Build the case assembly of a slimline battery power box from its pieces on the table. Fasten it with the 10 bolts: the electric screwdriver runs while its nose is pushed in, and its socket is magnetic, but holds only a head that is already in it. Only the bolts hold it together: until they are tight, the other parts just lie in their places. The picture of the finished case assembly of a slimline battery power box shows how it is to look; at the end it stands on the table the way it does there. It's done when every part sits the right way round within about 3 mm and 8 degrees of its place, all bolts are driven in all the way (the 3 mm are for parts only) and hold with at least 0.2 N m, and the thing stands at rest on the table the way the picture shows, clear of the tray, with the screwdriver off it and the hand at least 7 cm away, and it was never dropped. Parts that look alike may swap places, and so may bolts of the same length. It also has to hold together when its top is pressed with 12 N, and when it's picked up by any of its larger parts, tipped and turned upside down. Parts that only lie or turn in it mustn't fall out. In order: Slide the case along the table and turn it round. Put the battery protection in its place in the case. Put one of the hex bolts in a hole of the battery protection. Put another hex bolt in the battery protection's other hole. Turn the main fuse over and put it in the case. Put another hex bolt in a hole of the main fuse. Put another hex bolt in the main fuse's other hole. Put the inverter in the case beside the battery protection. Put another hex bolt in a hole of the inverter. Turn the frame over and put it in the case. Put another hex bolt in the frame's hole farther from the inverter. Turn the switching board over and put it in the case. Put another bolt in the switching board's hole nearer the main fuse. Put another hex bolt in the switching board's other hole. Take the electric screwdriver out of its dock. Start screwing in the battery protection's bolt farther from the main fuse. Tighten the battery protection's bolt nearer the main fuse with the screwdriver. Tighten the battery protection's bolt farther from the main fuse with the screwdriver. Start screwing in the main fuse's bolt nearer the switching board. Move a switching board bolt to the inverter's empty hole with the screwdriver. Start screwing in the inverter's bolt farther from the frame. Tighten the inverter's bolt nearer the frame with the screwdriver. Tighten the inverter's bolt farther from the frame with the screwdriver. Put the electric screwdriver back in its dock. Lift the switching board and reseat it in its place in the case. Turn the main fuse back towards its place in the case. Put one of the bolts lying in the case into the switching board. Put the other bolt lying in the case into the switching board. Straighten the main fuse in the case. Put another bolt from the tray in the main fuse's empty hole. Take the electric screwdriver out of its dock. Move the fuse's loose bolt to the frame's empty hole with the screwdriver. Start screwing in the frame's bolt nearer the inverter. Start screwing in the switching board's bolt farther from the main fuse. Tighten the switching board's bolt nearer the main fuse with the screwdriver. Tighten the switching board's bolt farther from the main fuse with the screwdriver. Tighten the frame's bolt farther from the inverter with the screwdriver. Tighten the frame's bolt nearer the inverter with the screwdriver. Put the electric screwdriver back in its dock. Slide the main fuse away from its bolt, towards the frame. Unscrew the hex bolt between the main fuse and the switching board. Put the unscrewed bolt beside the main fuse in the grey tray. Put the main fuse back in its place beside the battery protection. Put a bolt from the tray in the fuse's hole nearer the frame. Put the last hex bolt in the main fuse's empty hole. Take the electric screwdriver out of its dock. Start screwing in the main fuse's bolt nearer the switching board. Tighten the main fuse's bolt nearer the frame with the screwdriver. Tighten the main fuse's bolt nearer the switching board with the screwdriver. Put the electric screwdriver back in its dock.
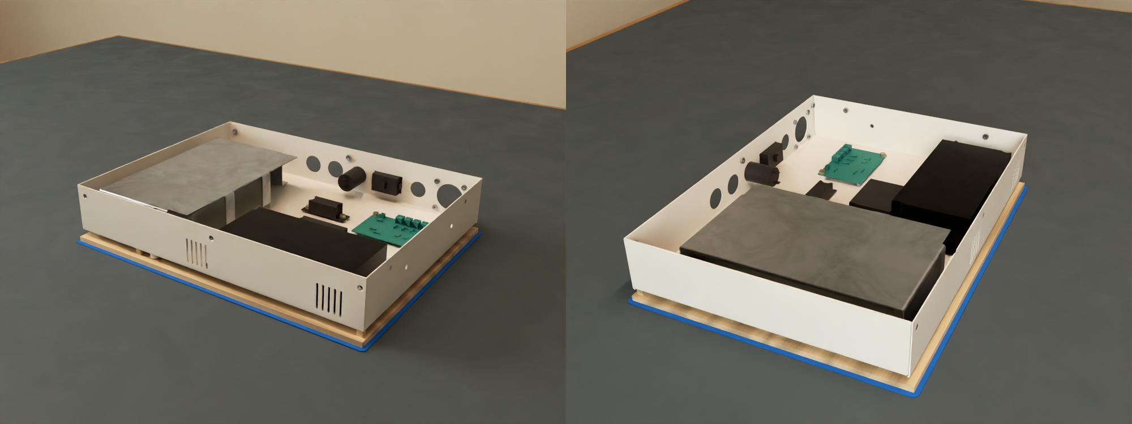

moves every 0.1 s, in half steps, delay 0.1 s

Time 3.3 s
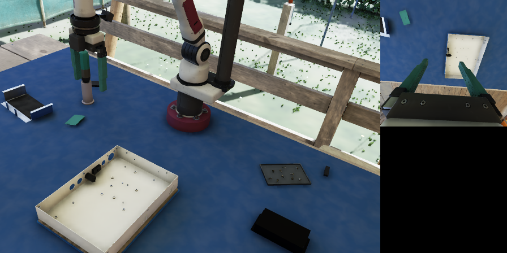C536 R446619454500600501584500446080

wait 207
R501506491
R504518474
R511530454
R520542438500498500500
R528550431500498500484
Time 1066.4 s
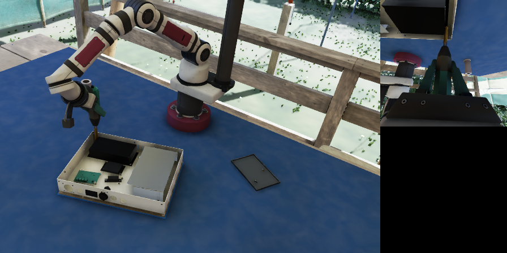C536 R442660481517576563404499527034

R499504502
hold
hold
hold
hold
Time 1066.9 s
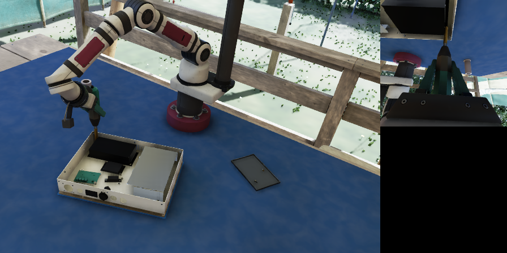C536 R442661482517576563404499527034

hold
hold
hold
hold
R500500500
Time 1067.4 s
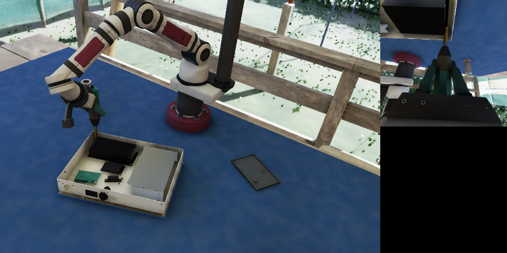C536 R442661482517576563404499527034

R500496500
hold
R499496502
R499498502
R500502500
hold
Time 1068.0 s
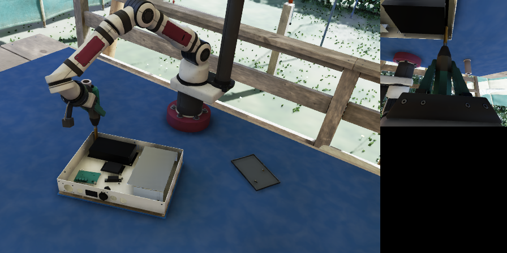C536 R442660482517576562404499527034

hold
R499502502
hold
hold
hold
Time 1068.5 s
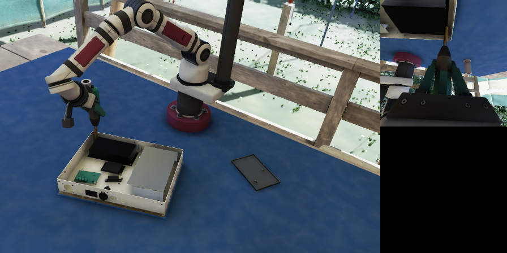C536 R442661482517576562404500527034

hold
hold
R500500500
R499498502
R499496502
hold
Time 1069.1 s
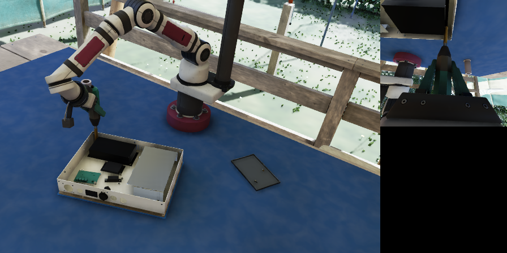C536 R442661482517576562404500527034

hold
R500500500
R500502500
R499502502
hold
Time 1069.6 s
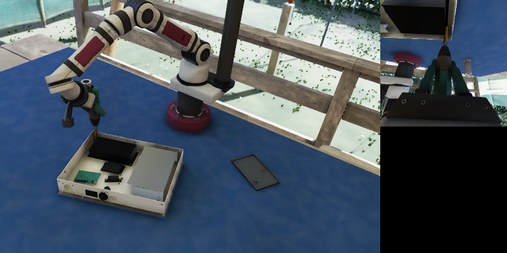C536 R442661482517576562404500527034

hold
hold
hold
hold
hold
hold
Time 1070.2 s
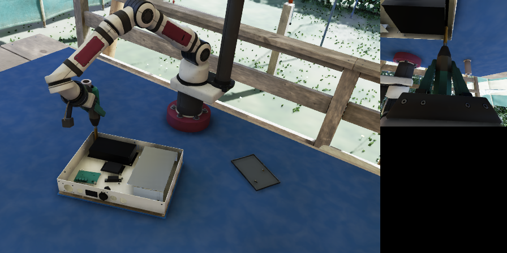C536 R442661482517577562404500527034

R500498500
R500496500
hold
R500496497
R500500497
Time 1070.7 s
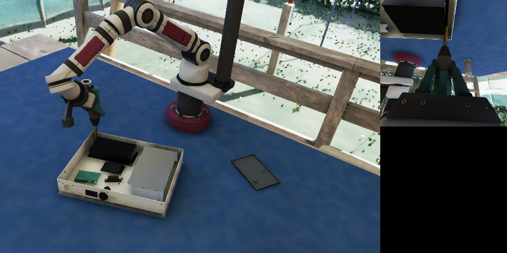C536 R442660482517576562404499527034

R498504499
hold
hold
hold
hold
hold
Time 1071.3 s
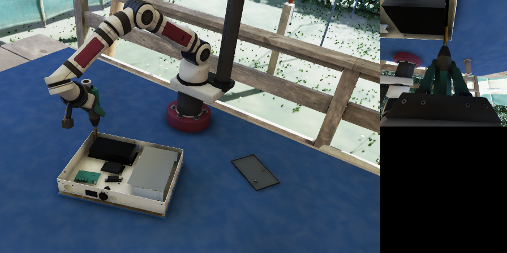C536 R442661481517576563404500527034

hold
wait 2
R500504500
R500508500
R502510501
R500510503
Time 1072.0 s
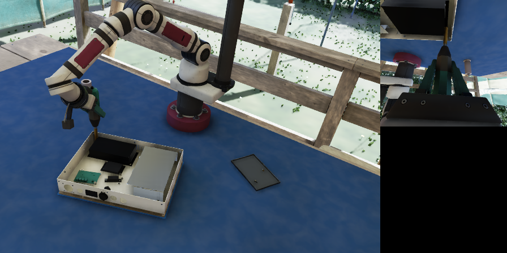C536 R442661481517576563404499527034

hold
hold
hold
hold
hold
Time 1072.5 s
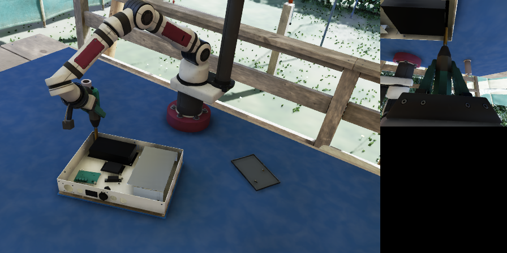C536 R442662482517576563404500527034

hold
R500504500
R500498500
R500496500
R500500500
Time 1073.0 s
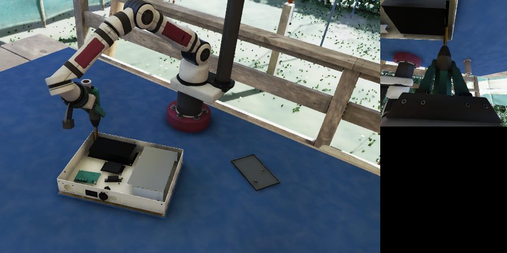C536 R442661482517576563404499527034

hold
hold
hold
hold
hold
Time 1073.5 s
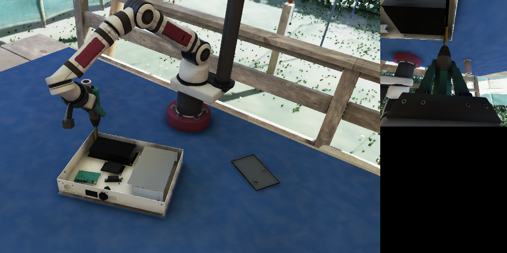C536 R442661482517576563404499527034

hold
hold
hold
hold
hold
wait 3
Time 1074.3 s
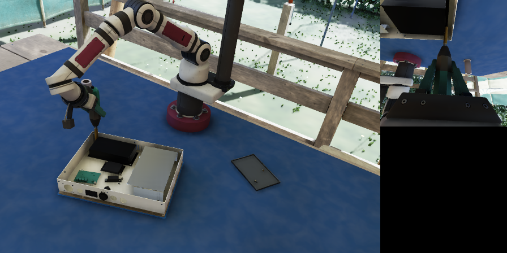C536 R442661482517576563404499527034

hold
hold
hold
hold
hold
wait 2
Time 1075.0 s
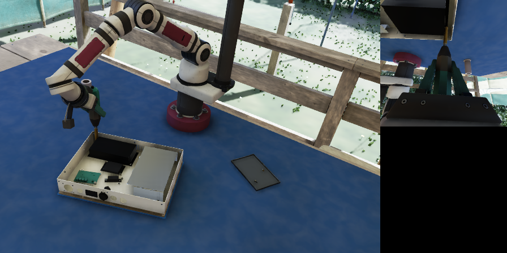C536 R442661482517576563404499527034

hold
hold
hold
hold
hold
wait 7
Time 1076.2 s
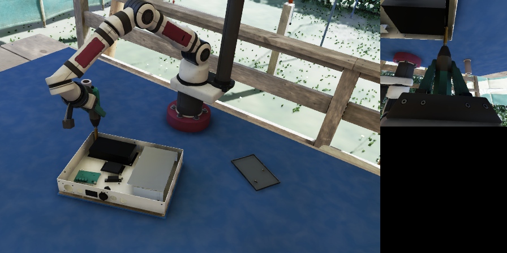C536 R442661482517576563404499527034

hold
hold
hold
hold
hold
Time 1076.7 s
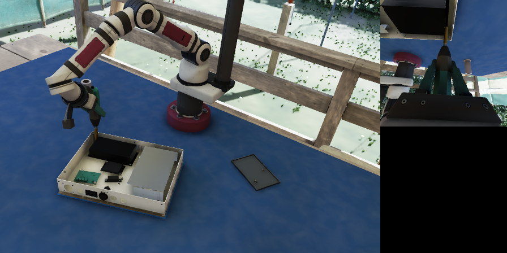C536 R442661482517576563404499527034

hold
hold
hold
hold
hold
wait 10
